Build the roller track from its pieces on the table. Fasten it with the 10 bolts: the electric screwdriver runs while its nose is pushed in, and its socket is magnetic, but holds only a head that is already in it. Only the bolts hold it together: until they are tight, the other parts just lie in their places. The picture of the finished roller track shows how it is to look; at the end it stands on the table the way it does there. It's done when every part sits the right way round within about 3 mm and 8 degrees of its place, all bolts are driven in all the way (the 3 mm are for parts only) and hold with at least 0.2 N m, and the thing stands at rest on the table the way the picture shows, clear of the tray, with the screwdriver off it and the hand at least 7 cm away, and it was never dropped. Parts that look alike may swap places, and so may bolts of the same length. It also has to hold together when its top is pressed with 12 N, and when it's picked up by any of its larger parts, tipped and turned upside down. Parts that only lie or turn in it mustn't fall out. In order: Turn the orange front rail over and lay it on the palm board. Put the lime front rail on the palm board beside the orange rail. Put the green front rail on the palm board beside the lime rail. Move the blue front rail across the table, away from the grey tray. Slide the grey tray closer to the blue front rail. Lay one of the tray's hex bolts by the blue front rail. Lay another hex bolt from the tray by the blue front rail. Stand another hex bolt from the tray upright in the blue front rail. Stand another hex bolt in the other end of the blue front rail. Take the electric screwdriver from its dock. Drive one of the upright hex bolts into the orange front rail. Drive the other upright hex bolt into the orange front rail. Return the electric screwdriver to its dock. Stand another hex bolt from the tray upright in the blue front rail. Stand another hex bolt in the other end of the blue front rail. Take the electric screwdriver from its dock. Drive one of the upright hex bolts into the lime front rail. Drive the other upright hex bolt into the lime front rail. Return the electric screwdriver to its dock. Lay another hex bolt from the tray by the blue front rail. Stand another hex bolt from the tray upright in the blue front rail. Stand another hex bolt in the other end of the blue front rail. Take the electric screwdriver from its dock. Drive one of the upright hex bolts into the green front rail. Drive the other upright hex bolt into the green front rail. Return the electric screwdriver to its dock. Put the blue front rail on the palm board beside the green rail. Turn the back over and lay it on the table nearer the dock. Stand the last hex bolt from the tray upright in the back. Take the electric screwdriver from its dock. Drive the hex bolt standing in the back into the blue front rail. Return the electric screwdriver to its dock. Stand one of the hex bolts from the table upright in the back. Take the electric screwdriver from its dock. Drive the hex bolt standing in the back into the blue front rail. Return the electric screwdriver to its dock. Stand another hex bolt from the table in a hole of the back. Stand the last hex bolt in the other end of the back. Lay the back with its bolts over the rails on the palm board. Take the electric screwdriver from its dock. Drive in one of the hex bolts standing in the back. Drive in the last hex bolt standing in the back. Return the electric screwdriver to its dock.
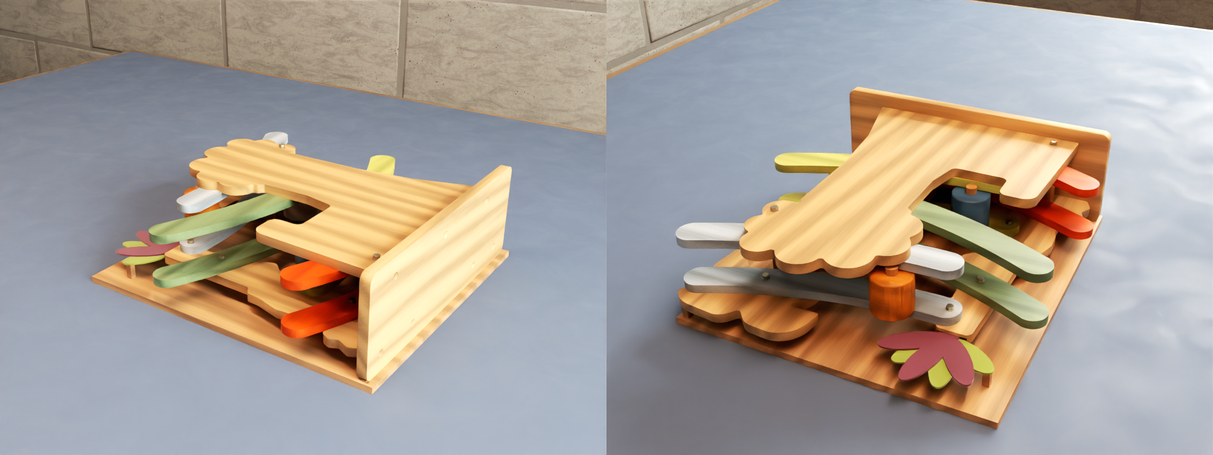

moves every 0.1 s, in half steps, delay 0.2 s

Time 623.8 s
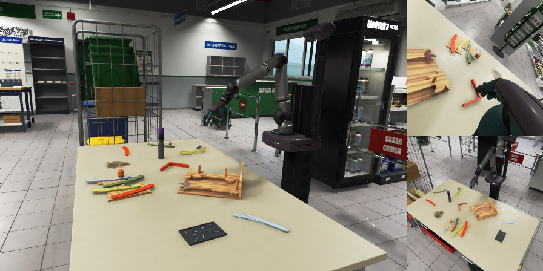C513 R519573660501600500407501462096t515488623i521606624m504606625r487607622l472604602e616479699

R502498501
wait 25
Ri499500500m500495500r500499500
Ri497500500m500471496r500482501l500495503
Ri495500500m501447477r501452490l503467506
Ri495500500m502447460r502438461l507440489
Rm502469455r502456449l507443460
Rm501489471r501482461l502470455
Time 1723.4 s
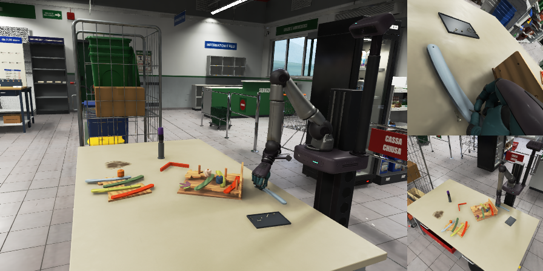C513 R578643584498600497437497422000t518539604i519556605m506543571r490540563l479539557e596504615

Rt500502500i500498500m500500497r500500497l500500498
Rt500502500i500497500m500500497l500500498
Rt500502500m500500497r500501497l500500498
Rt500502500m500500497
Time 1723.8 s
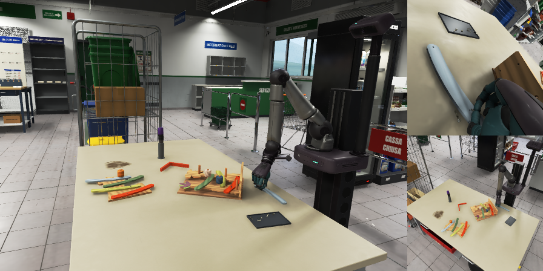C513 R578643584498600497437497422000t518540604i519555605m506543567r490540559l480540554e596504615

R505498503t500503499i500497499m500501498l500501499
R505496503r499501499
R505490503i500496499m500502499l500501499
R502486501
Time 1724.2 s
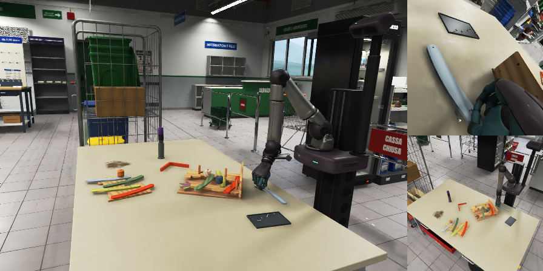C513 R578642584498600497437497422000t518541604i519554606m506544564r490541557l479540552e596504615

R502480501i501496499r500501499l499501499
R501480503t501504498i501496498
R501478503r500501499
R502480501t500505498
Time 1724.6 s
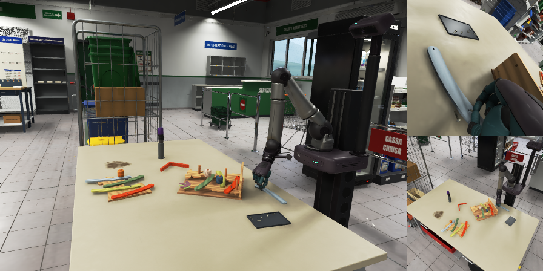C513 R578640584498600498437497422000t518540605i519554607m506545563r490542556l478541551e599502616

R500486500
R500492500
Ri500495498
hold
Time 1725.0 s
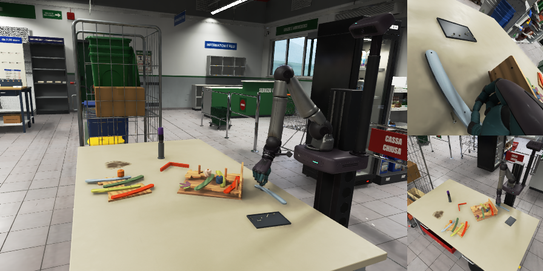C513 R578637584498600498437497422000t518541605i519554607m506545563r490543556l478542551e602499617

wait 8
Ri501495497
hold
Rt501504498i501496497
R499498502500496500500t501503499
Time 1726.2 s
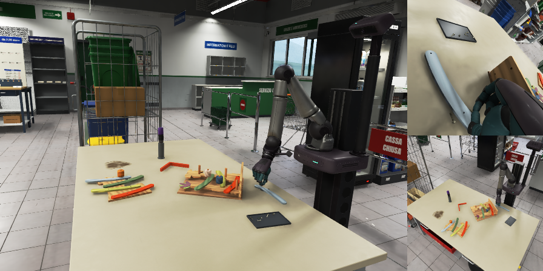C513 R578637584498600498437497422000t518541605i519554607m506545563r490543556l478542551e602499617

R499496502501490503500i501497498
R500494500501482506500t500502499
R501494498502476511500
R499492497503468514500m500499501r500500501l501500501
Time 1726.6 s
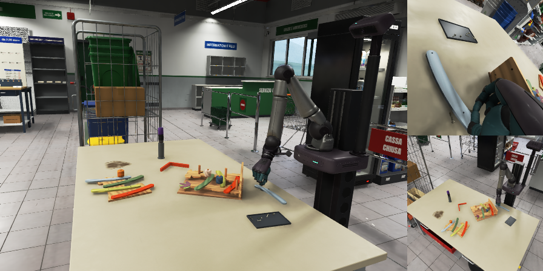C513 R578637584497600498441497419000t518541606i519554607m506545563r490543556l478542551e602499618

R501492498502462518500
R501492498503460521500i500498498
R504496498503460521500m500500501
R505496496503460521500l500499501
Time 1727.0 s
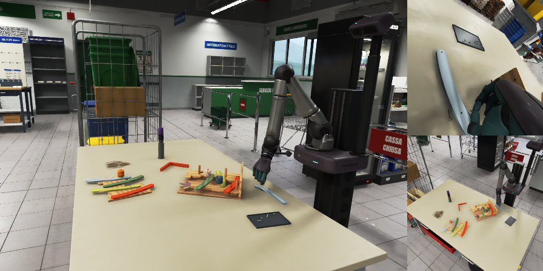C513 R577635584488599498460493409000t518541605i519554607m506544564r490543557l478542552e603499619

R506496494502460523500r500499501
R506496494502460523500m500500501
R507498497501460524500
R506498499499460523500t500501500
